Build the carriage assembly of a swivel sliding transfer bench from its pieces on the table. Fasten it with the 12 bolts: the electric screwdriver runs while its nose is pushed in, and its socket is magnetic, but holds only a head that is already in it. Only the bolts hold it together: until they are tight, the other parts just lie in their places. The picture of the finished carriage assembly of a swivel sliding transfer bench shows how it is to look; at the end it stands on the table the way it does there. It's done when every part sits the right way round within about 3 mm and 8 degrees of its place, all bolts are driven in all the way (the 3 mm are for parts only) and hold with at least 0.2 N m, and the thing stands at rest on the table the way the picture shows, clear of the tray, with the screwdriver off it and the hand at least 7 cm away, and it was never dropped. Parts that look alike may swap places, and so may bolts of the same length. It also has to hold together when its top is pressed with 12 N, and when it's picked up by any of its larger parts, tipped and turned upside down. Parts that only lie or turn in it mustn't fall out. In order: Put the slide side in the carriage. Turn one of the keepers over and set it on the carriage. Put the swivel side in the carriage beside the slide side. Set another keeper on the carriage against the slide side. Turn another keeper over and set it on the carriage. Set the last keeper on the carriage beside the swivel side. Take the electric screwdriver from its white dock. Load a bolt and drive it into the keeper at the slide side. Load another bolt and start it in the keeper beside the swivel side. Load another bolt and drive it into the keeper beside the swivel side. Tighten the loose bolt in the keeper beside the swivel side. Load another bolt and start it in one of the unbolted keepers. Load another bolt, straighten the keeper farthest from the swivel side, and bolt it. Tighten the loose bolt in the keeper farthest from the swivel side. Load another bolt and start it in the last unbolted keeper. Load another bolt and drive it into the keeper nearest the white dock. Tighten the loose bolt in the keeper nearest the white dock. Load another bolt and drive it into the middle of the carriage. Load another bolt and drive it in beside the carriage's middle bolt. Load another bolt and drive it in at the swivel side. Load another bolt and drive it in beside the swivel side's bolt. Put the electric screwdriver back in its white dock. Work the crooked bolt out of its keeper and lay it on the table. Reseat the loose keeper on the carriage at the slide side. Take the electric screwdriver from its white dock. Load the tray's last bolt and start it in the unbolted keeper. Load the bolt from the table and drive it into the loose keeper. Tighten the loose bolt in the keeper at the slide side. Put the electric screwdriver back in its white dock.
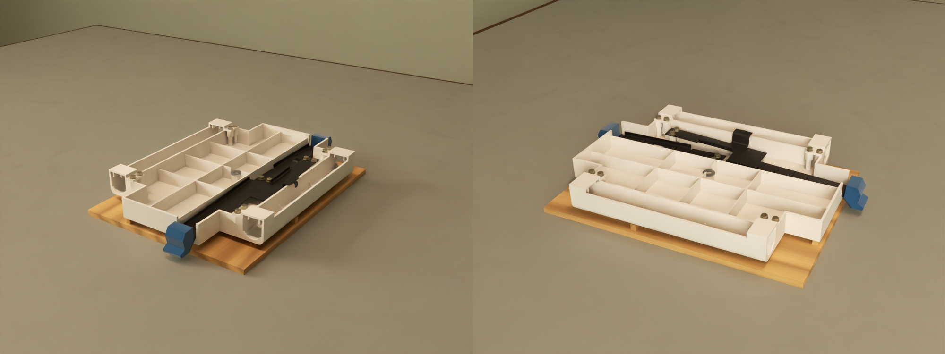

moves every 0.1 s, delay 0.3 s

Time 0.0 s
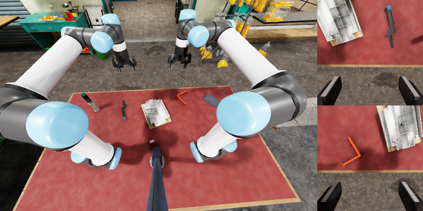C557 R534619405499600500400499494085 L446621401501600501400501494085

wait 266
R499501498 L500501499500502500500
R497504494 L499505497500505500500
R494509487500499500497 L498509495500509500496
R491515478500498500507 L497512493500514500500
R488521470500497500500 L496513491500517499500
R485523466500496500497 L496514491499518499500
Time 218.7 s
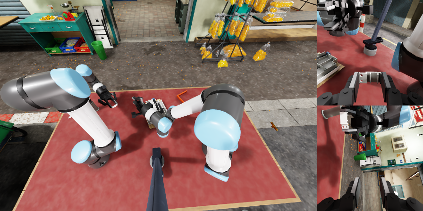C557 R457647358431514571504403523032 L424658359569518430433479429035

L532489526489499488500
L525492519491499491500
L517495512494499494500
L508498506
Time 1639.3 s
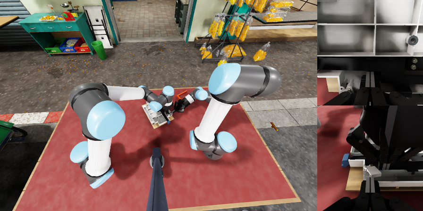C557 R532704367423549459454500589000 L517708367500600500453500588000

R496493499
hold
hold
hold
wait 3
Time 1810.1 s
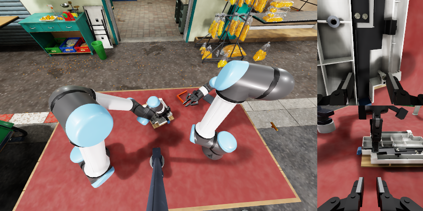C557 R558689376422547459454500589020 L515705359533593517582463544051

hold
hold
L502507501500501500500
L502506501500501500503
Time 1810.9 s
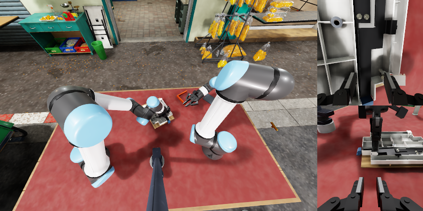C557 R558689376422547459454500589020 L515705359534592518582461543046

hold
hold
hold
hold
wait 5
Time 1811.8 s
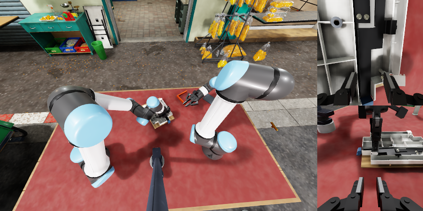C557 R558689376422547459454500589020 L515704359534592518582462543043

hold
hold
hold
hold
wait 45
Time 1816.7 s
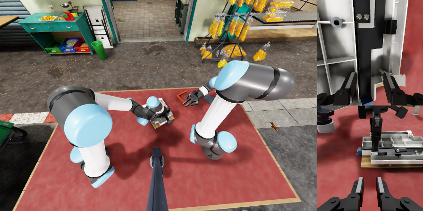C557 R558689376422547459454500589020 L515704359534592518582462543043

hold
hold
hold
hold
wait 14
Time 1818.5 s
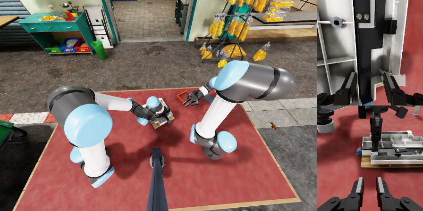C557 R558689376422547459454500589020 L515704359534592518582461543043

hold
hold
hold
hold
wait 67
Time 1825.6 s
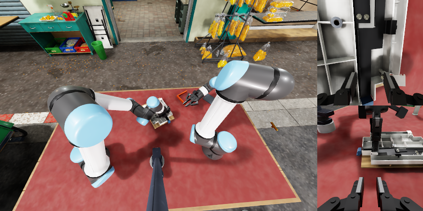C557 R558689376422547459454500589020 L515704359534592518582462543043

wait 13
L500505500
L500504500
hold
L500503500
hold
hold
L500502500
hold
L499501500
hold
L499501500
L499500500
L499499499
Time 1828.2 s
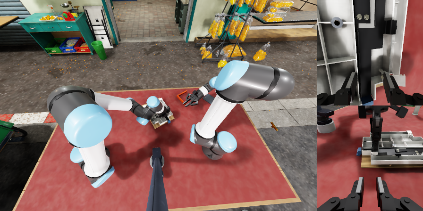C557 R558689376422547459454500589020 L515704359534593518582462543043

hold
L500499500
L500498500
L499498500
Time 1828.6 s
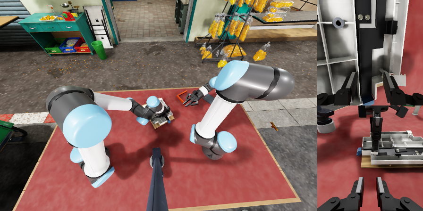C557 R558689376422547459454500589020 L515704359533593518582462543042

L499498499
L499497499
L499496499
L498496499
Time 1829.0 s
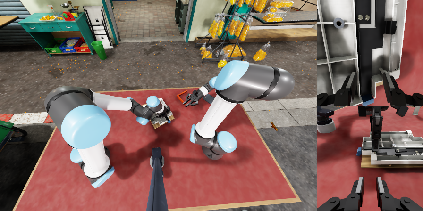C557 R558689376422547459454500589020 L515703359533593518582462543042

L498496499
L498496499
hold
hold
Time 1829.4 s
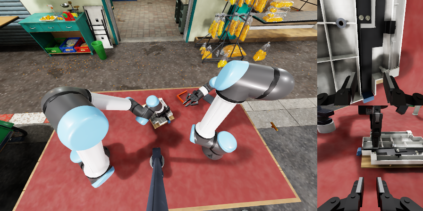C557 R558689376422547459454500589020 L514701358533593518582462543042

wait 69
L500497500
L500492500
L501488500499498500500
L502487501498494500500
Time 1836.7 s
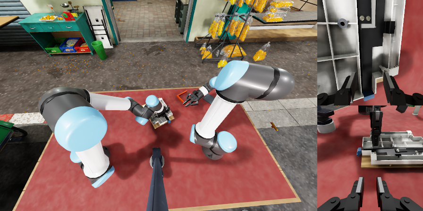C557 R558689376422547459454500589020 L514701358533593518582463543042

L503489502497490501503
L504495502495487501503
L505499501494485501495
L505500502494483501500
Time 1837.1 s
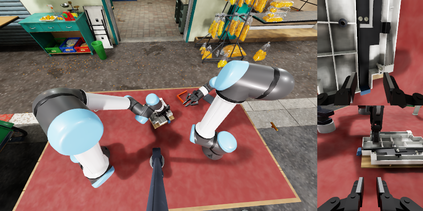C557 R558689376422547459454500589020 L514696359532593518579463549042

L504501502494483501500
L505501502494484501500
L505500502494484502500
L505500501494483502500
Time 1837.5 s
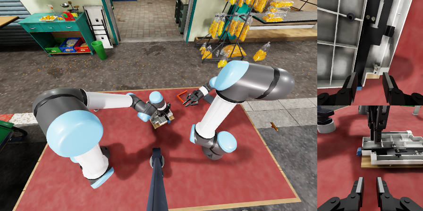C557 R558689376422547459454500589020 L516695360526595516565470569040

L505500501495484501497
L505501502495484501500
L504500503495483502500
L504500502495483502500
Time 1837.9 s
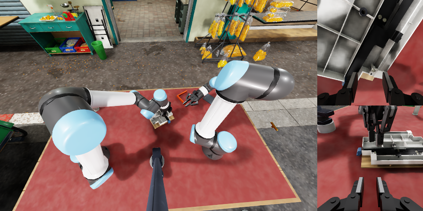C557 R558689376422547459454500589020 L518696360520597513546479586040

L504500502496483502500
L504501502496483502500
L505500502496484502497
L506500502496484502500
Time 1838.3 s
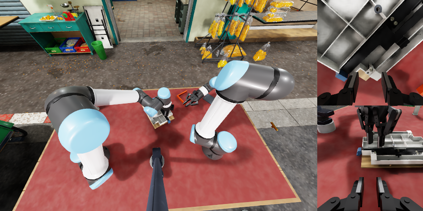C557 R558689376422547459454500589020 L520696361514599510520488597037

L505501502497483502500
L505501502497483503500
L505499502497483503500
L505500502497483503500
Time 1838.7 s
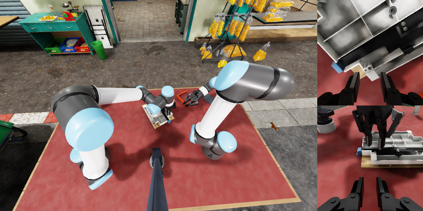C557 R558689376422547459454500589020 L522696362509599507498493600034

L505500502497483502497
L505500502497483502500
L505501501497485502497
L503501501497489502500
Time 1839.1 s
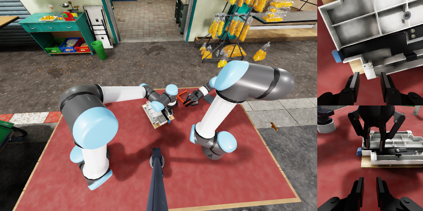C557 R558689376422547459454500589020 L525696363504600504472497596034

L502500501498493501500
L501500500500497501500
hold
L500500500500500500500
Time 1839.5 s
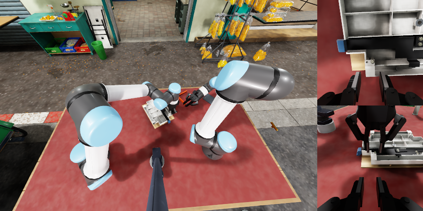C557 R558689376422547459454500589020 L526697363500600500454501589030

hold
hold
hold
hold
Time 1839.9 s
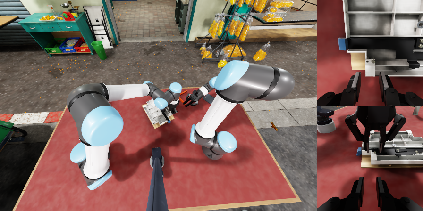C557 R558689376422547459454500589020 L527697363500600500452500588030

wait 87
L500501500499500501500
L501504500499500503497
L501506500499500505500
L501506500499500505500
L501505501499500505500
L500505500498500504500
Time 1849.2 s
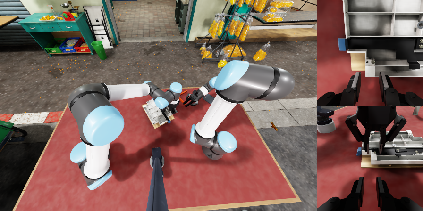C557 R558689376422547459454500589020 L527698363497600499452500588026

L501505500498500504500
L501506500499500503500
L500506500500500502503
L499504501
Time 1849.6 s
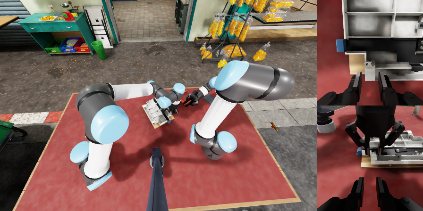C557 R558689376422547459454500589020 L527700363489599496452498588027

L499503501500500500494
L499503500
hold
hold
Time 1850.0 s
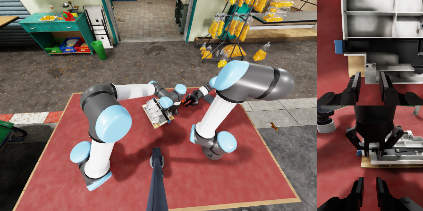C557 R558689376422547459454500589020 L527702364487599496452497588029

hold
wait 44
L500500500500500500496
hold
L500500500500500500490
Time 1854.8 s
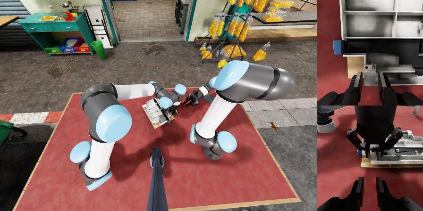C557 R558689376422547459454500589020 L527703363487599496452498588023

hold
hold
hold
hold
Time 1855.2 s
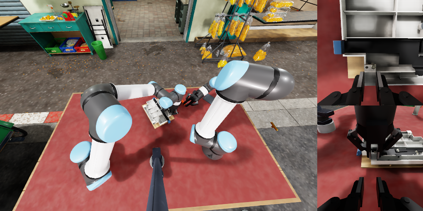C557 R558689376422547459454500589020 L527703363487599496452498588017

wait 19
L500500500500500499500
L499499500500500497500
L499499500501500496500
L499499500501500495500
L499499499501500495500
L499498499502500496500
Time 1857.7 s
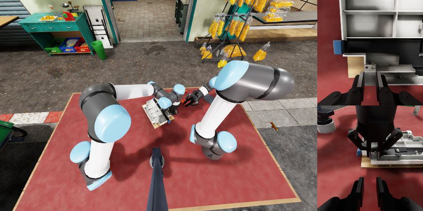C557 R558689376422547459454500589020 L527703364491600496452499588017

L500498499503500496500
L500499500502500496500
L500499500502500497500
L500499500501500498500
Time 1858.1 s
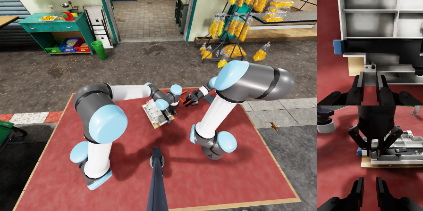C557 R558689376422547459454500589020 L526702363498600499452500588017

hold
L500500500
hold
hold
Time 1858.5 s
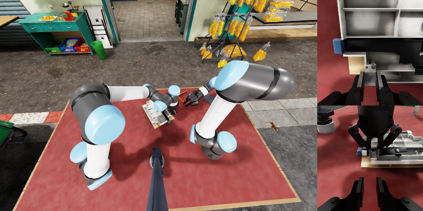C557 R558689376422547459454500589020 L526702363502600501452500588017

hold
hold
hold
hold
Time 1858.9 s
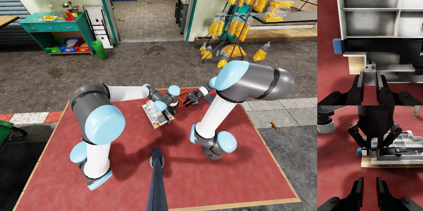C557 R558689376422547459454500589020 L526702363502600501452500588017

hold
hold
hold
hold
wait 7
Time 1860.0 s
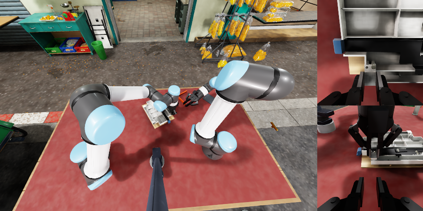C557 R558689376422547459454500589020 L526702363502600501452500588017

hold
hold
hold
hold
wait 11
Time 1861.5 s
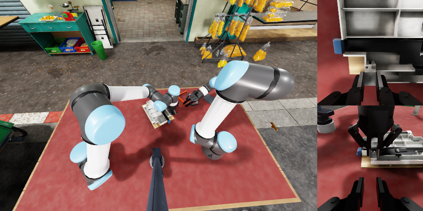C557 R558689376422547459454500589020 L526702363502600501452500588017

hold
hold
hold
hold
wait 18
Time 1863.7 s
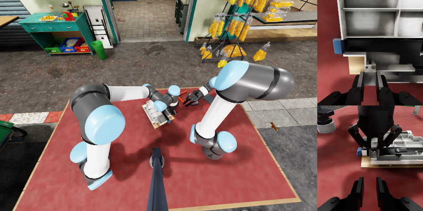C557 R558689376422547459454500589020 L526702363502600501452500588017

hold
hold
hold
hold
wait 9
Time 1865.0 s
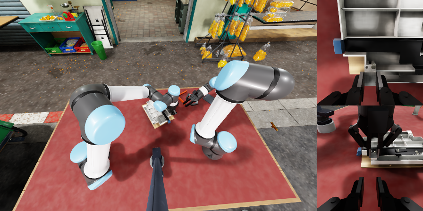C557 R558689376422547459454500589020 L526702363502600501452500588017

hold
hold
hold
hold
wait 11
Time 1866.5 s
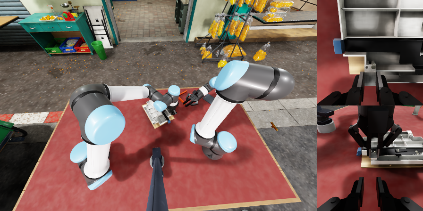C557 R558689376422547459454500589020 L526702363502600501452500588017

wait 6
L501501500500500501500
L501501501
L501500501500500501500
hold
hold
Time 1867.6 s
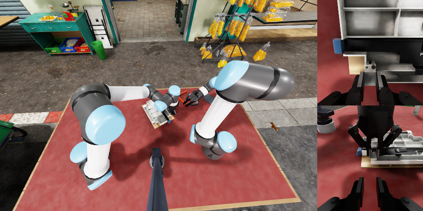C557 R558689376422547459454500589020 L527702363501600501452500588017

hold
hold
hold
hold
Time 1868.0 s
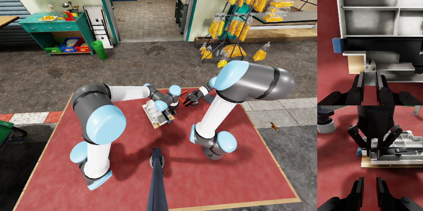C557 R558689376422547459454500589020 L527702363500600501452499588017

hold
hold
hold
hold
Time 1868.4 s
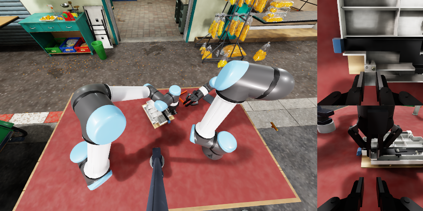C557 R558689376422547459454500589020 L527702363500600501452499588017

hold
hold
hold
hold
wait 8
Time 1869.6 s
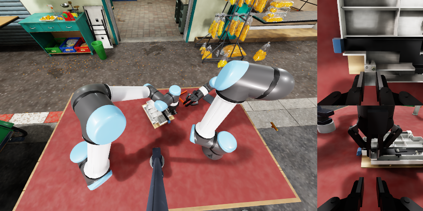C557 R558689376422547459454500589020 L527702363500600501452499588017

hold
hold
hold
hold
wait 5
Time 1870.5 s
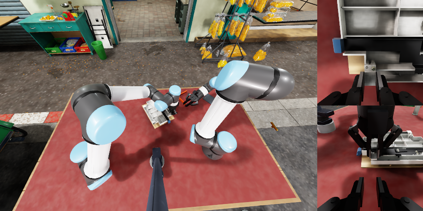C557 R558689376422547459454500589020 L527702363500600501452499588017

hold
hold
hold
hold
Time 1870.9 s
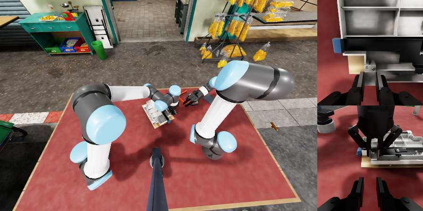C557 R558689376422547459454500589020 L527702363500600501452499588017

hold
hold
hold
hold
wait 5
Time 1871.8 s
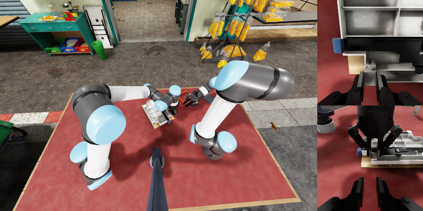C557 R558689376422547459454500589020 L527702363500600501452499588017

hold
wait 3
L501501500
hold
L500501500
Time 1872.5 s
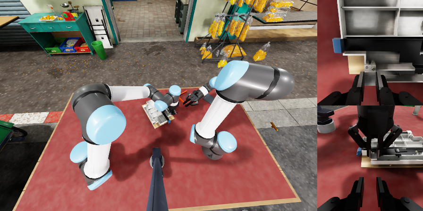C557 R558689376422547459454500589020 L527702363500600501452499588017

L500502500
hold
L500502500
hold
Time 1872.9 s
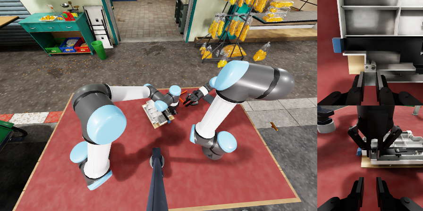C557 R558689376422547459454500589020 L527703363500600501452499588017

hold
hold
hold
hold
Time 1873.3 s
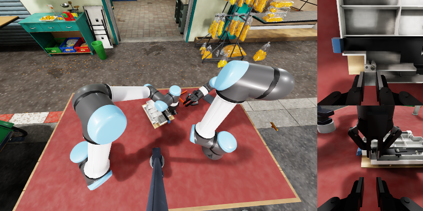C557 R558689376422547459454500589020 L527703363500600501452499588017

hold
hold
hold
hold
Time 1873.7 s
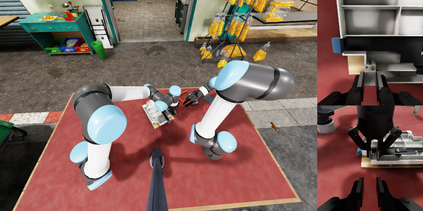C557 R558689376422547459454500589020 L527703363500600501452499588017

hold
hold
hold
hold
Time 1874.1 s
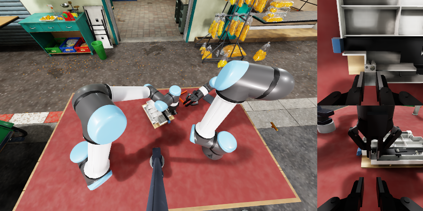C557 R558689376422547459454500589020 L527703363500600501452499588017

hold
hold
hold
hold
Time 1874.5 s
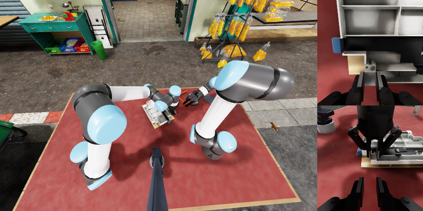C557 R558689376422547459454500589020 L527703363500600501452499588017

hold
hold
hold
hold
